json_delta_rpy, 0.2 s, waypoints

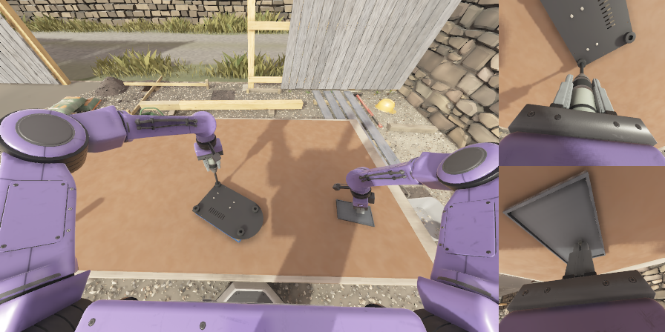R 467 -481 20, -16 -40 -90, 93 -37 0, 2. L 575 162 177, -1 0 -100, -35 94 0, 34. Base. Camera 127 2 721, 64 1 -77, 2 -100 0

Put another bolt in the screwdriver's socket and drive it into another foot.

{"right": {"position": {"x": -0.1, "y": -0.2, "z": -0.2}, "rotation": {"roll": 0.1, "pitch": -0.1, "yaw": 0.0}, "grip": 0.00}, "left": {"position": {"x": 0.1, "y": -0.1, "z": 2.8}, "rotation": {"roll": -0.1, "pitch": -0.1, "yaw": 0.0}, "grip": 0.11}, "base": {"forward": -0.1, "left": 0.0, "turn_left": 0.0}}
